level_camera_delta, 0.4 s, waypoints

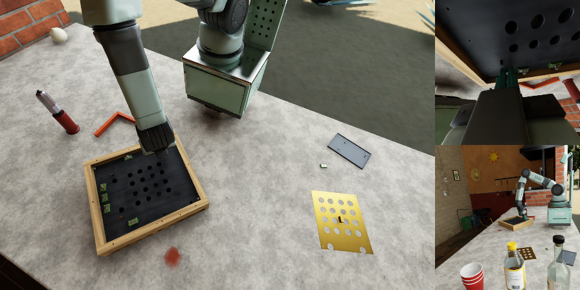R -162 581 357, -19 91 38, -90 0 -44, 6. Camera 644, 5 84 54, 100 -6 0

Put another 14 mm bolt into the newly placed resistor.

R500502500500500500494
